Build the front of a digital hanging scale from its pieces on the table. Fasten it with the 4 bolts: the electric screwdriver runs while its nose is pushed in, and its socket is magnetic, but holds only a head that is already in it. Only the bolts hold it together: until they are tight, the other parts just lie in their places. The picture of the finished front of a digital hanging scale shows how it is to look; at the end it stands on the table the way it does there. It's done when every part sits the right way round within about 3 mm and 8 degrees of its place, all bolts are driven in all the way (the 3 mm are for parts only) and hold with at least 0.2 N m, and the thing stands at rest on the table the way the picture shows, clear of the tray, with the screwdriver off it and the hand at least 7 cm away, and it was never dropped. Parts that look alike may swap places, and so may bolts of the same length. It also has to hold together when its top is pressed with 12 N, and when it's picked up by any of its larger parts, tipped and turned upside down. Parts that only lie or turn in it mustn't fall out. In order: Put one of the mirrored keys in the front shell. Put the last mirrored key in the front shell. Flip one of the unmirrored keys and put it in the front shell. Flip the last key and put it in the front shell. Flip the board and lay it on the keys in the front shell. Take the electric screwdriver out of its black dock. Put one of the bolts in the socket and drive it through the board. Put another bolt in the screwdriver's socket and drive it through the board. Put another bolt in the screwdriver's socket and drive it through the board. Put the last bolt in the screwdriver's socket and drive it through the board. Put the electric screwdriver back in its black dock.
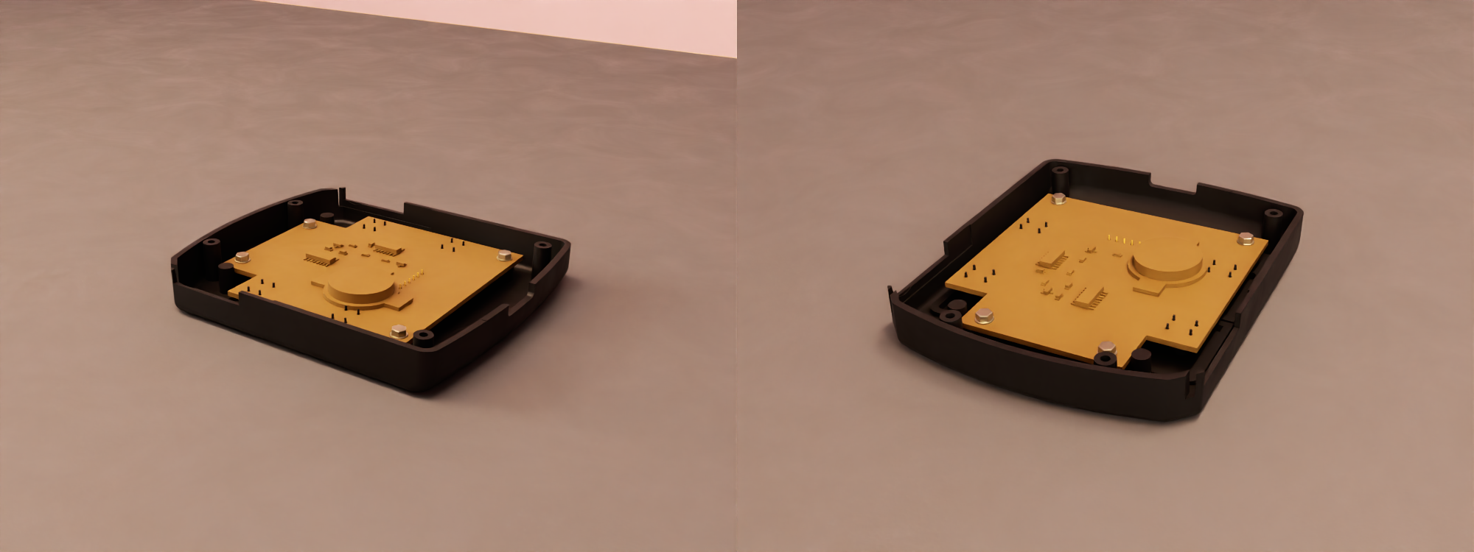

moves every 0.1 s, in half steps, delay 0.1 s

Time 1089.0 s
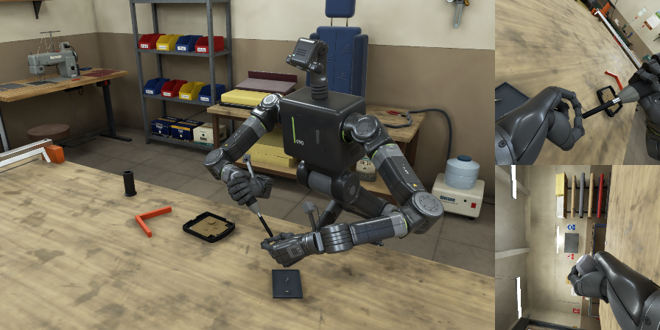C522 R496617512525439425410515458000t536565602i520537570m506535570r491530567l479529565e470651622 L514664505468534588583465543000t518460606i523450608m506455563r490457556l478458551e620644508

Ri501508485 L502496504481470515500
Rm499507486 L504496504481470515500
R500496504 L504498504481470515500
L504498504481470515500e544472507
R500496506 L504498506481472515500
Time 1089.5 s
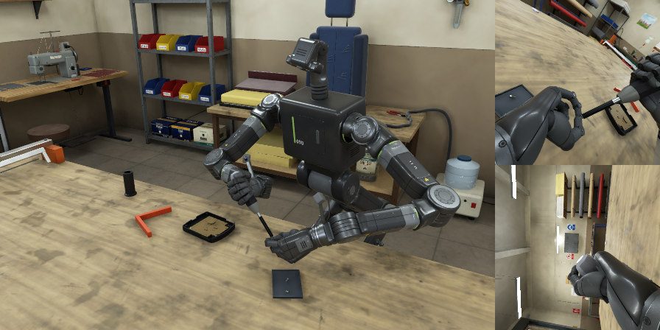C522 R496617512525439425410515458000t536565602i520537570m505535570r491530567l479529565e470651622 L514664505443541571572484567000t518460606i523450608m506455563r490457556l478458551e633640512

R500494504 L504496504481472513500
L502496506483476513500
Rt499506496 L499494508485480513500
L497496508487480511500
L500496506487478511500
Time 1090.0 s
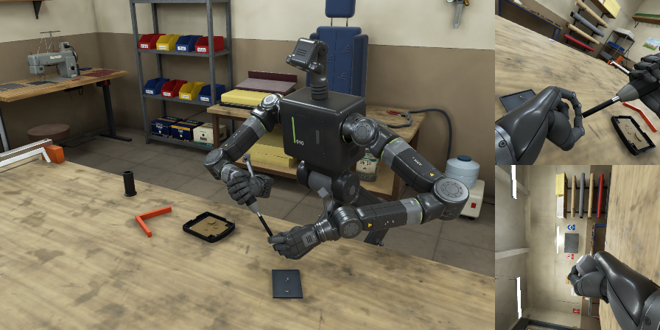C522 R496617512525439425410515458000t536565602i520537570m505535570r491530567l479529565e470651623 L514663505426543552558502581000t518460606i523450608m506455563r490457556l478458551e640636513

R502498502m500507486 L500496502489480511500
L502496502491486507500
Rt498506497 L500496500
hold
hold
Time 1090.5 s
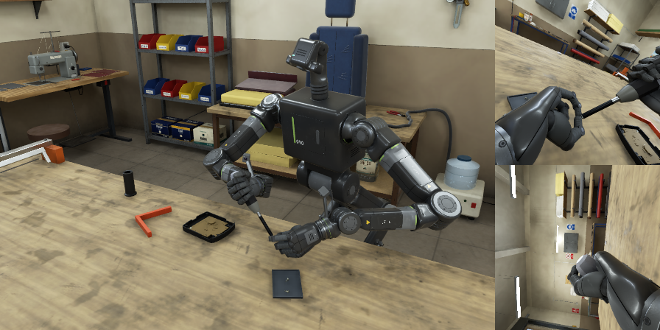C522 R496617512525439425410515458000t536565602i520537570m505535570r491530567l479529565e469651623 L514663505419542541549510587000t518460606i523450608m506455563r490457556l478458551e641651523

hold
R500496502
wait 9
Rt498507496
Rm500507486
hold
hold
hold
hold
Rt497507495
hold
hold
Rr498511483
hold
hold
hold
Rt498506496
hold
hold
Rl499512482
hold
hold
Rt499506496l498512482
R500494502
R498492504
R495488508t498506497
R491484509r499512483e492488503
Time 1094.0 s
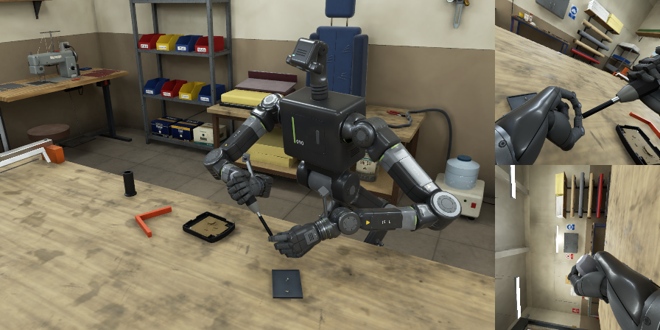C522 R496617512525439425410515458000t536565601i520537570m505535570r491530567l479529565e470651623 L514663505419541541549510587000t518460606i523450608m506455563r490457556l478458551e641651523

R491478511
R489476511
R491480511 L500500504
hold
hold
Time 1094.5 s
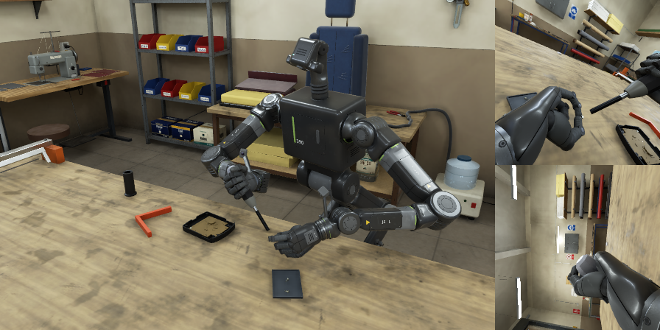C522 R493613514525439425410515458000t536565602i520537570m505535570r491530567l479529565e467648624 L514663505419542541549510587000t518460606i523450608m506455563r490457556l478458551e641651523

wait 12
Ri502508485
hold
Rt498507495
hold
hold
hold
hold
hold
R498496506t498506496
R493494510502498502500 L500498504498502496500
R485494519506496504500i501508485 L498498506496506494500
R474492528510496507500t498506497 L497498510493510489500
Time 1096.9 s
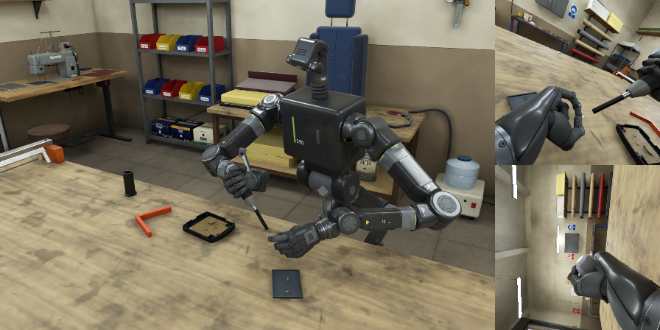C522 R493613515526439425410514458000t536565601i520537570m505535570r491530567l479529565e467648625 L514664505420543541549510586000t518460606i523450608m506455563r490457556l478458551e641651523

R463492542513494509500e452470555 L495502512491512485500
R452492553515492513500 L495504514489514481500
R446492562517490515500 L493504516487514479500
R444492562517490515500e446444593 L493504516485516479500
R446492562519490515500 L495506516485516479500
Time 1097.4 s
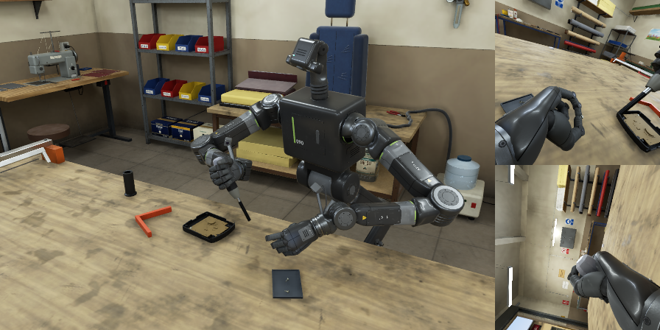C522 R482613526535451420412511454000t536565602i520537570m505535570r491530567l479529565e456642640 L513665508431556545559509580000t518460606i523450608m506455563r490457556l478458551e639643516

R446494560519490515500 L495508514485516479500
R448494561517488515500 L495506516485516479500
R450492563517488517500 L493504518485516479500
R449492567517490517500 L493504518485516479500
R452494565517490517500 L493508518485516479500
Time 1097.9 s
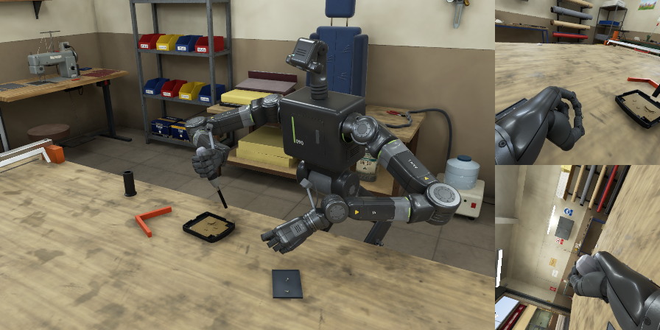C522 R470612540548468418415507448000t536565602i520537570m505535570r491530567l479529565e448629662 L512668511448573545571507570000t518460606i523450608m506455563r490457556l478458551e634639511

R450498563515490517500 L493510516485516479500
R448498559515490519500 L493508514485516479500
R446500558515490519500 L493508514485516481500
R446498558515490519500 L493510514485516481500
R450500555515490517500 L493512514485516483500
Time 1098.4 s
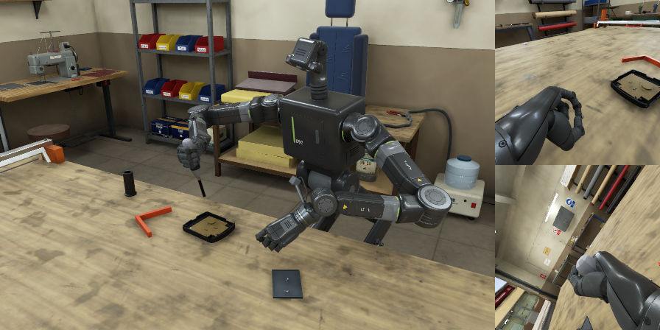C522 R458613555557486419419502442000t536565602i520537570m505535570r491530567l479529565e448621682 L510671514467585541580502560000t518460606i523450608m506455563r490457556l478458551e626639508

R457496545511490517500 L493512514487514485500
R468496534509492513500t498507496 L495512510491510487500
R478496525507496511500 L498512506495506492500
R489494517504498506500 L500508502
hold
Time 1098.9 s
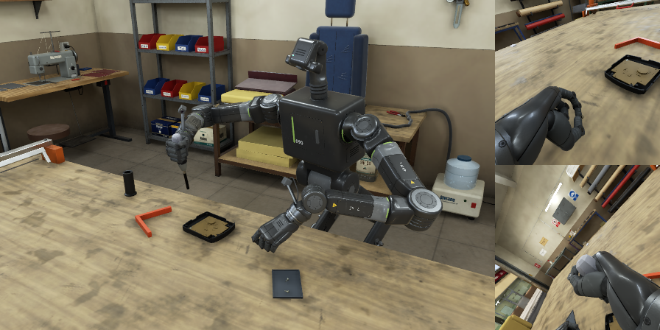C522 R449614564563498422422499437000t536565602i520537570m505535570r491530566l479529565e451622692 L509674516480591536585498552000t518460606i523450608m506455563r490457556l478458551e619641507

hold
R502496500502500502500
hold
hold
R502498502t498507495
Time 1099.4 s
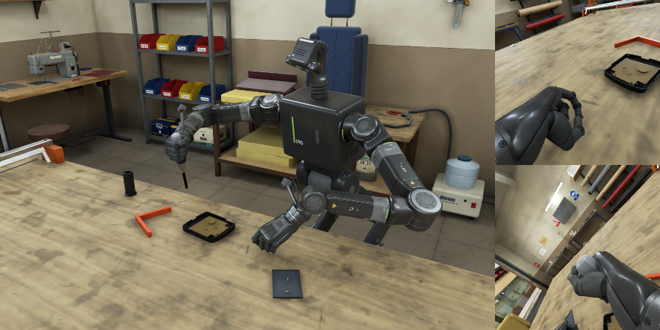C522 R449614564563499422422498437000t536565602i520537570m505535570r491530566l479529565e452622693 L509675516480591536585498552000t518460606i523450608m506455563r490457556l478458551e619641507

hold
hold
Rl498512483
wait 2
L502500502
L502506502
L502512504
L502520502
Rt498506496 L502520502
L500516502
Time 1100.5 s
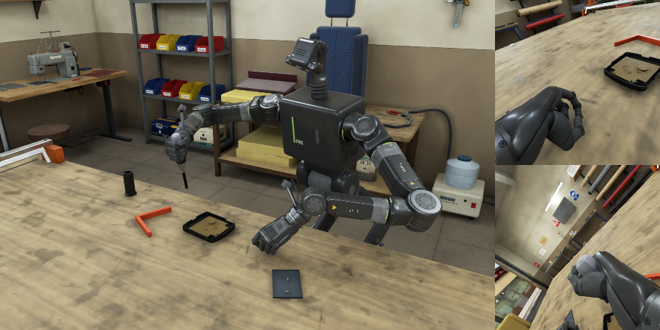C522 R449614564563499422422498437000t536566602i520537570m505535570r491530567l479529565e452622693 L509677516480591536585498552000t518460606i523450608m506455563r490457556l478458551e619642507

L500508500
L500502500498500500500
Rl498512482
hold
hold
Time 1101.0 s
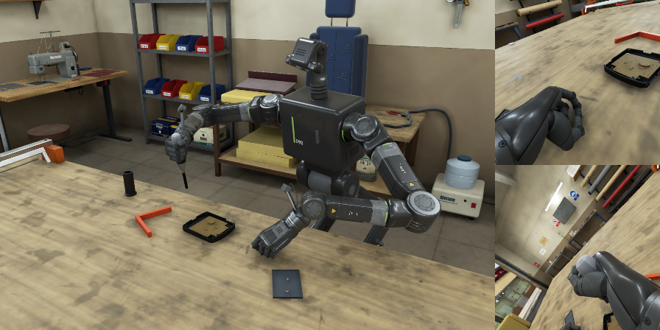C522 R449614564563499422422498437000t536566601i520537570m505535570r491530567l479529565e452622693 L509680516480591536585498552000t518460606i523450608m506455563r490457556l478458551e619643508

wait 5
L502500500
L502502500
Rl499512482 L504502498
L504502500
L502502500
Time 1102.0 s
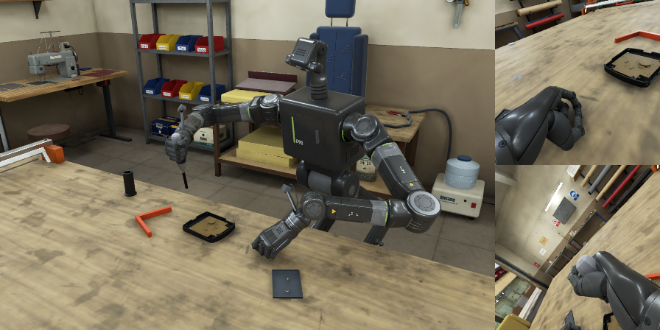C522 R449614564563499422422498437000t536566601i520537570m505535570r491530566l479529565e452622693 L509680516480591536585498552000t518460606i523450608m506455563r490457556l478458551e619643508

Rl498512482 L502502500
hold
L502500498
L502498502
hold
L500498502
hold
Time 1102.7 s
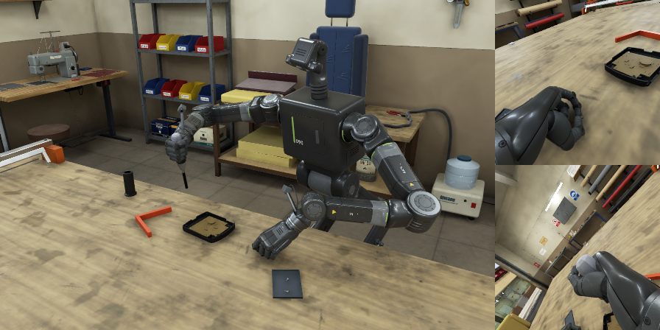C522 R449614564563499422422498437000t536566601i520537570m505535570r491530566l479529565e452622693 L509681516480591536585498552000t519460606i523450608m506455563r490457556l478458551e619643508

hold
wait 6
Rr498512484 Lt501497499i498504497
Lt500501500i500500501
Li501499500
Lt500502500i501498500
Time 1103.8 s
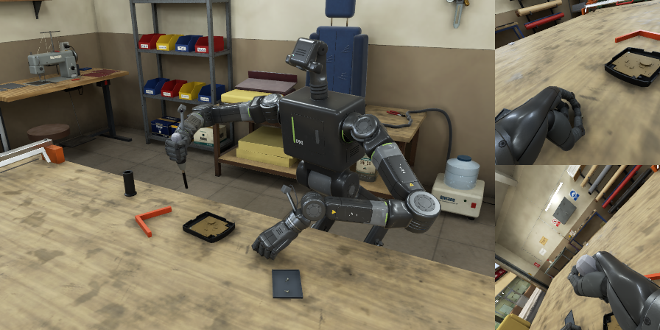C522 R449614564563499422422498437000t536566601i520537570m505535570r491530567l479529565e452622693 L509680516480591536585498552000t519461607i522449608m506455563r490457556l478458551e619643508

Lt500503500i501497500
Lt500504500i501495500m500500501r500500501l500500501
Lt499508501i499492500m500501505r500501502l500502503
Lt499508502i497494500m500502507r500502506l501503504
Lt499506501i496496500m500501507r500501504l501503504
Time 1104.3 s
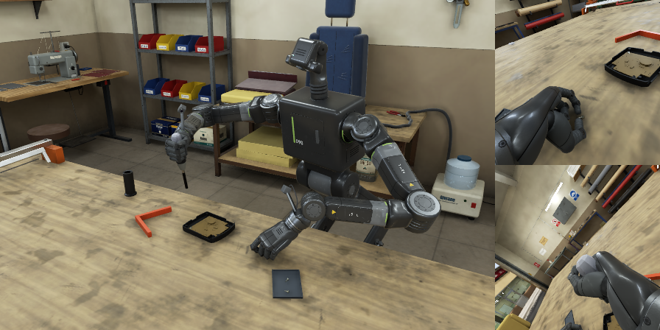C522 R449614564563499422422498437000t536566601i520537570m505535570r491530567l479529565e452622693 L509681516480591536585498552003t519467606i523442608m506456566r490458558l478460553e619643508

Lt499504500m500500506l501502503
Lr500500502l500500502
Lt498501500i498500500l500500502
Rr499512484 Lt498500500r500500502
L504498500t499499500m500500501r500501503l500499502
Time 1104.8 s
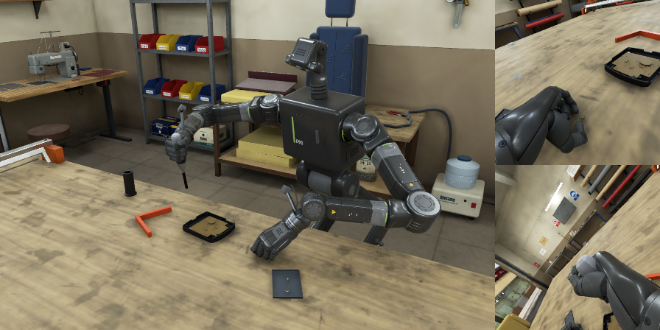C522 R449614565563499422422498437000t536566601i520537570m505535570r491530567l479529565e452622693 L509680516480591536585498552008t518471606i519440608m506457574r490459563l479462558e619643508

L504494498i500501499
L504488498i500502499m500500499r500501500l500499500
L504478494t500499500m500500497r500500498l500499498
L507470490t501499500
L509470487m500500498r500499498l500500498
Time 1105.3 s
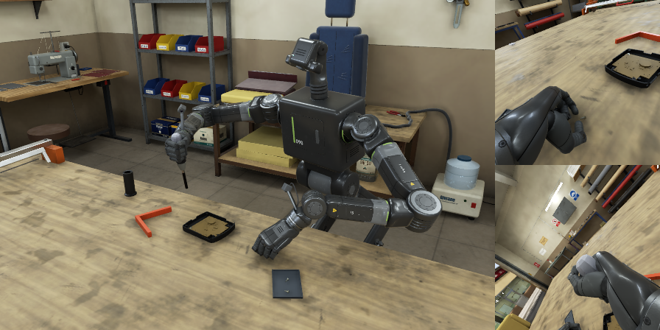C522 R449614564563499422422498437000t536566601i520537570m505535570r491530567l479529565e452622693 L510678515480591536585498552006t517469606i518441607m506457572r490460564l478460558e620643508

L511476491t500499500m500500498
L508486495
L504492498t500498500i500498501m500500502r500501503l500500502
L502496500
Rm500507487 Lr500500502
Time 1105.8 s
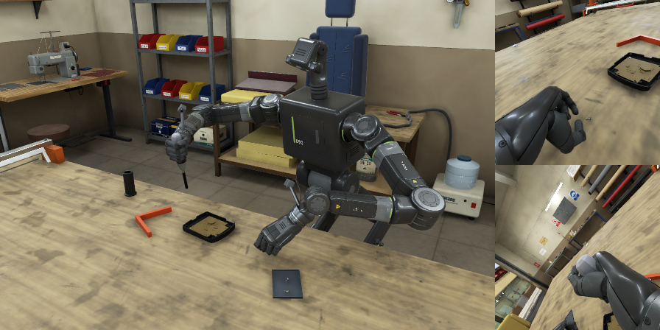C522 R449614564563499422422498437000t536566601i520537570m505535570r491530567l479529565e452622693 L511674513480591536585498552004t518467606i518440608m506457571r490460564l478460558e621640507

Lm500500502r500500501l501500501
hold
hold
hold
hold
hold
hold
hold
hold
Rl498511482
hold
hold
hold
hold
Rt499506497
hold
hold
hold
Rl498512481
hold
hold
Rt498507496r498512483
hold
hold
hold
Rt498507495l499512482
hold
hold
hold
Rr499512483
hold
Rl498512482
Rm499507487
hold
hold
hold
hold
hold
Rt497506496
hold
Rm500507487
Rt498506497
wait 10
Rm500507487
hold
Rr498512484
Rt499506495
hold
hold
hold
Rt498506497r499512484
hold
hold
hold
hold
Rm501507486
hold
hold
hold
hold
Rt498506497m500507487
hold
hold
hold
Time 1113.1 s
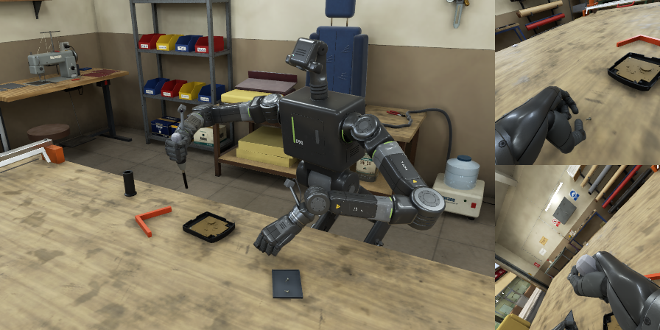C522 R449614564563499422422498437000t536565603i520537570m506535570r491530567l479529565e452622693 L511674513480591536585498552004t518467606i518439608m506457574r490460566l479460559e621640507

hold
Rm499507487 L502498502500502500500
L500500504500508500500
L495506508500516500500
L493512514502528498500
Rt498507495 L491516515502534498500
L493518512502530498500
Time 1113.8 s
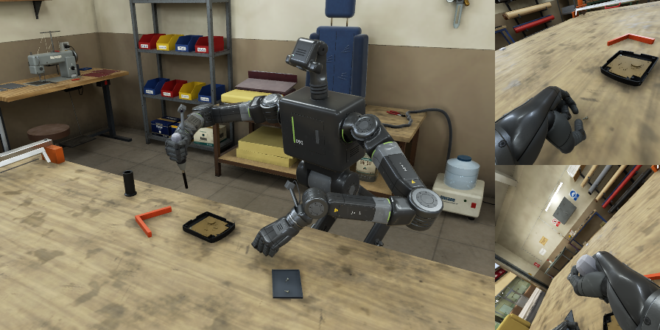C522 R449614564563499422422498437000t536565603i520537570m505535570r491530567l479529565e452622693 L510676515484591538590497543004t518467606i518439608m506457574r490460566l479460559e619640506

L493518508500522498500
L498514506
L500508504500504500500
hold
hold
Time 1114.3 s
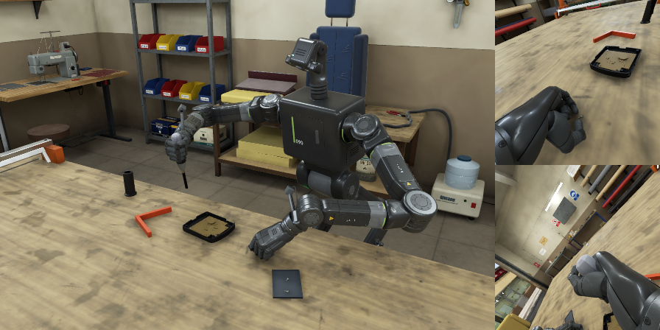C522 R449614564563499422422498437000t536565602i520537570m505535570r491530567l479529565e452622693 L509680517492591540596496528004t518467606i518439608m506457574r490460566l479460559e616642506

Rm500507487
hold
hold
Rl498512483
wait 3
Rt498506497
L500500500
L502502500
L502502502
L504502502
Rr498512483 L504504504
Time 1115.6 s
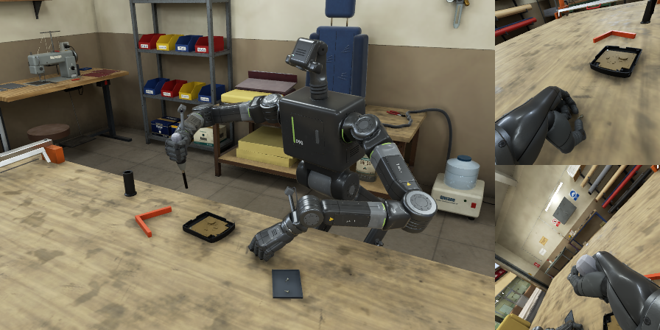C522 R449614564563499422422498437000t536565602i520537570m505535570r491530567l479529565e452622693 L509680517492591540596496528004t518467606i518439608m506457574r490460566l479460559e616642507

Rl499512482 L502498500
Rt498507496
Li499501500
Rt498507495
Rl498512482
hold
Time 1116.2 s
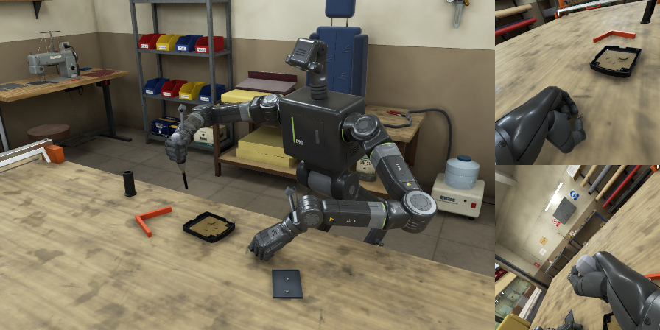C522 R449614564563499422422498437000t536565602i520537570m505535570r491530566l479529565e452622693 L509680517492591540596496528003t518467606i518440608m506457574r490460566l479460559e616642507

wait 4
L502498502
Rm501507487
L502500502t500498500i500503500
Rr499512483 L504500500t500496500i501505500
Ri502508485 Lt500496500
Rm500507487 Li501505500
L502498502t500498500i500505500
Lt500498500
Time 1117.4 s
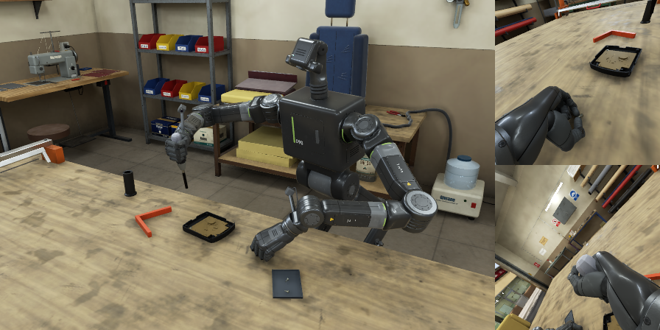C522 R449614565563499422422498437000t536565602i520537570m506535570r491530566l479529565e452622693 L509681517492591540596496528000t518462606i519446608m506457574r490460566l479460559e616642507

Lt500497500
Lt500496500
Lt500499500
Rt498506497m499507487 Lt500499499i501502499m500499500r500500499
Lm500499498r500499498l500500499
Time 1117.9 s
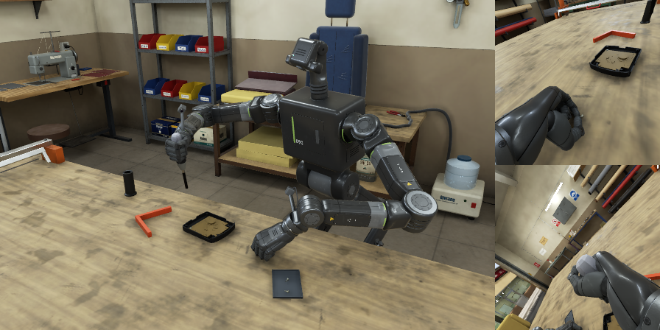C522 R449614565563499422422498437000t536565602i520537570m506535570r491530566l479529565e452622693 L509680517492591540596496528000t518460607i519448608m506457574r490460566l479460559e616642507

Li501503498m500500497r500500497l500500498
Lt500498499m500500497r500500497l500500498
Lr500499498l500500498
Li500503499m500500499
Lm500500499
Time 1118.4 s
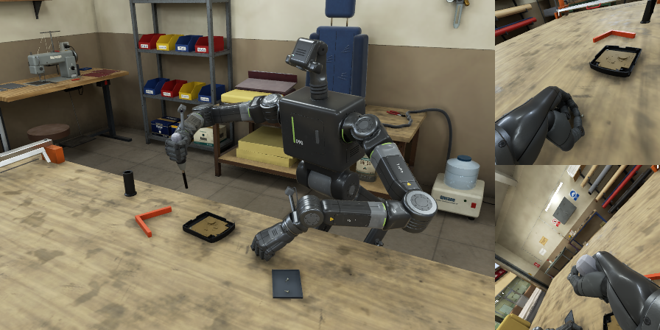C522 R449614564563499422422498437000t536565603i520537570m505535570r491530566l479529565e452622693 L509680517492591540596496528000t518461606i520448608m506456570r491459562l479460556e616642507

Rt498506496i501508485
hold
hold
Rt498506496
Rm500507487
hold
hold
Rr498512484
hold
hold
hold
hold
hold
Rr499512484
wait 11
Lt500499499i500502499
Lt500499500i500501500
Lt500501500i500499500
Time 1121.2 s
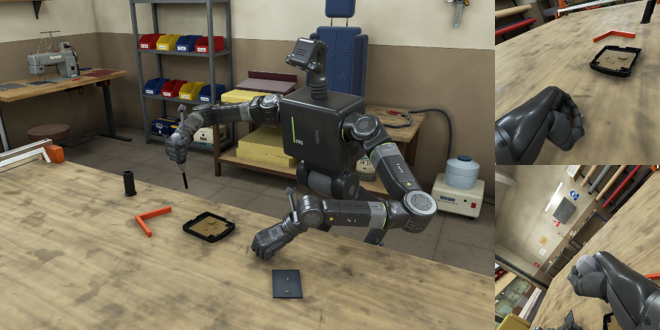C522 R449614565563499422422498437000t536565602i520537570m505535570r491530567l479529565e452622693 L509680517492591540596496528000t518461606i519448608m506456569r491459562l479460556e616642507

Lt500502500i500498500
Lt500503500i500497500
Lt500504500i500496500
Lt500507500i499491500m500500502r500500501l500500501
Li499491500m500500503r500500502l500500502
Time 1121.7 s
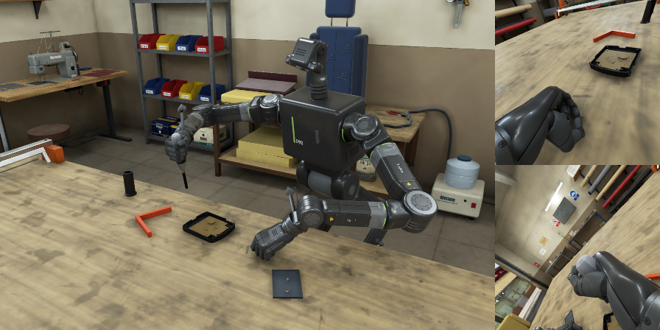C522 R449614564563499422422498437000t536565602i520537570m505535570r491530567l479529565e452622693 L509680517492591540596496528000t518464606i519446608m506456569r491459562l479460556e616642507

Lt500503500i498493500m500500504
Lt500499500r499500502l500500502
Lt500497500
L500498500t500498500m500500501r500501502
Rm501507487 Li499500501
L498498502
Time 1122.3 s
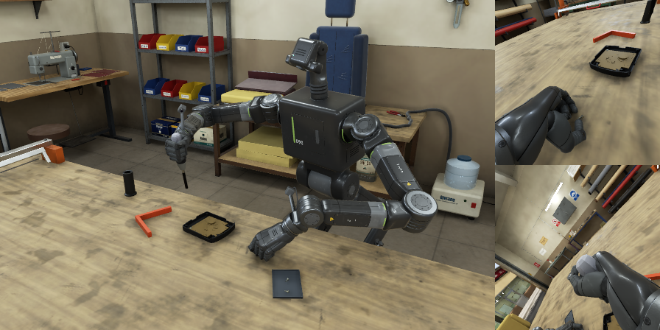C522 R449614565563499422422498437000t536565602i520537570m505535570r491530567l479529565e452622693 L509680517492591540596496528005t518467606i518437607m506457574r490460565l478460559e616642507

L498498504i500501501
Rm500507487
Rr498512483 Li500501500
L502500502i500501500
Lt500497500i501505500
Lt500496500
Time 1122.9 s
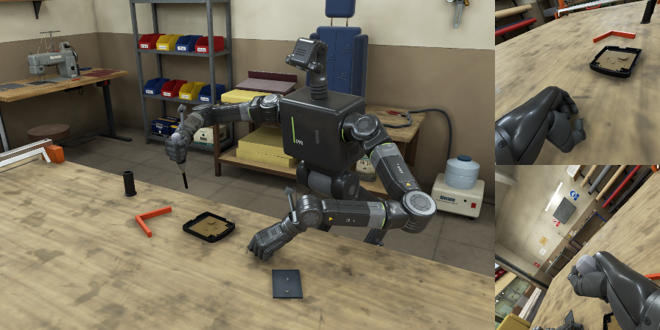C522 R449614564563499422422498437000t536565602i520537570m506535570r491530566l479529565e452622693 L509680517492591540596496528004t518466606i518438608m506457574r490460566l478460559e615642507

Li501505500
Li500505500
Li500505500
Rm499507487 Lt500499500i500504500
Lt500498500
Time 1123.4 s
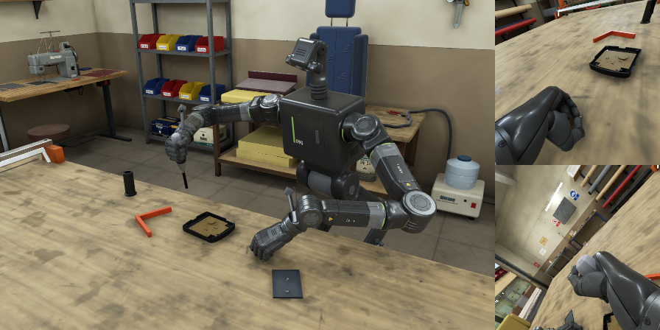C522 R449614565563499422422498437000t536565602i520537570m506535570r491530566l479529565e452622693 L509680517492591540596496528000t518462606i519447608m506457574r490460566l478460559e615643507

Lt500496500
Lt500496500
Rr499512484 Lt500500499
Lt500500499i501502499m500500498r500500498l501500499
Lm500500497r500500497l501500498
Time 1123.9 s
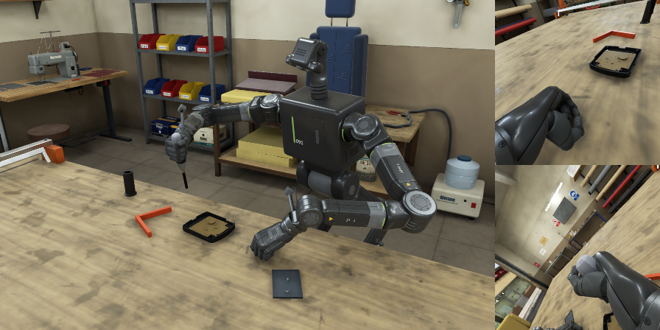C522 R449614565563499422422498437000t536565602i520537570m505535570r491530567l479529565e452622693 L509680517492591540596496528000t518461606i519448608m506457574r490460566l478460559e615642507

Rt499506497 Lt500498499i500503499m500500497
Rm500507487 Li500502499m500500497r500499498l500500498
hold
Lr500499499
hold
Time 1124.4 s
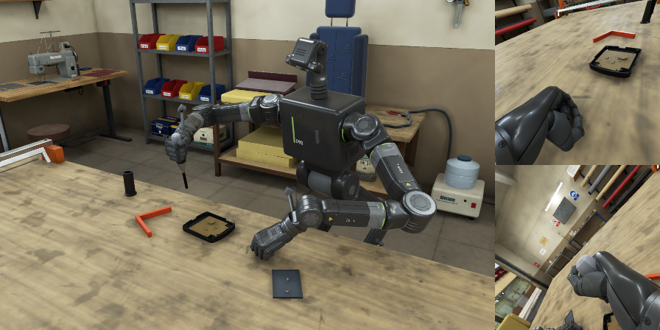C522 R449614564563499422422498437000t536565603i520537570m505535570r491530567l479529565e452622693 L509680517492591540596496528000t518461606i519448608m507456570r490459562l479460556e615643507

hold
hold
Rt498507495
Rl498512481
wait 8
Rl498512482
hold
hold
hold
hold
Rt497506496
hold
hold
Rt498506497
hold
Rm501507487
hold
hold
Rm500507487
hold
Rr498512483l499512482
Lt501497499i501503498
L502498502t501495498i501505497m500500498r499500498l500499499
L502494502t501494497i501506496m500500497r499500497l500499498
Rl498512482 L502488500m500500497
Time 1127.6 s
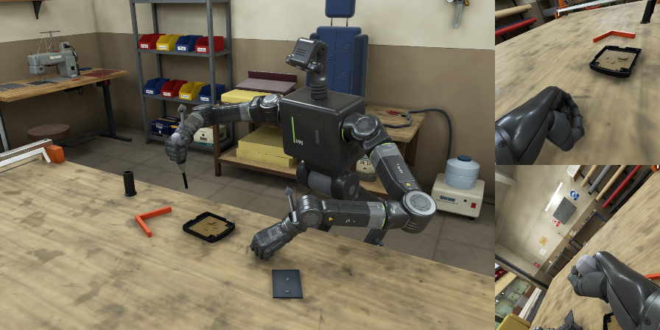C522 R449614564563499422422498437000t535565602i520537570m506535570r491530566l479529565e452622693 L509681517492591540596496528000t518461606i520448608m507456569r490459562l479460556e615643507

L504480498m500500497r500499497l500499498
Rm499507487 L505474492m500500497l500499498
L505472488m500499498r500499497l500499498
Rt499506495r499512483 L503476486m500499498r500499498l500500498
L503482488
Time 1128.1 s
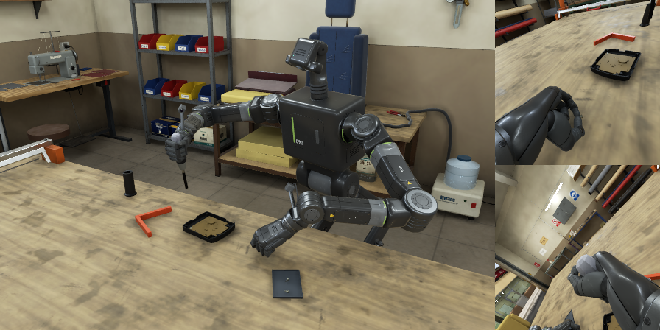C522 R449614565563499422422498437000t535565602i520537570m505535570r491530566l479529565e452622693 L509676516492591540596496528000t518461606i520448608m507456564r490458557l478458552e616641506

L503488492
Ri501509486
Rm500507487
Rt498506497
hold
Rt498505497
hold
hold
hold
Rt498505497
Ri502508485
hold
Lt501494497
hold
hold
hold
Rt498506497r499512484
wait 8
Rm501507487
hold
Rr498512484
Rm500507487
hold
Ri501508485
hold
hold
hold
hold
Rm499507487 Lt502494497
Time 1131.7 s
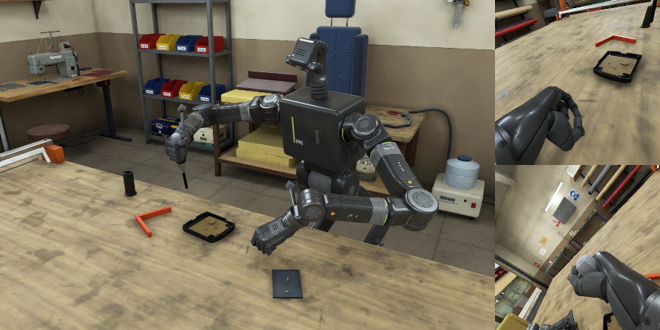C522 R449614564563499422422498437000t536565602i520537570m506535570r491530567l479529565e452622693 L509674514492591540596496528000t518461606i520448608m507455563r490457556l478459551e616640505

Rt499507496
hold
Rl498512483 Lt501494497
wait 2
Rm500507487
hold
R504496500
R506494496500500500500t498507495 L500492500504500500500
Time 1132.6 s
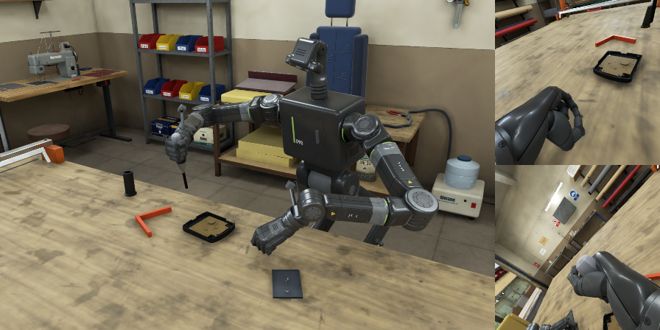C522 R449614564563499422422498437000t536565602i520537570m505535570r491530567l479529565e452622693 L509674514492591540596496528000t519461606i520448608m507455563r490457556l478459551e616640505

R511494493498502498500 L500488498508502501500
R515496487498504496500 L500486496514502501500
R519498481496504494500 L500488496518502499500
R524496472495506492500r499512483 L500488494524500500500
R528500466493506487500 L500490494528500498500
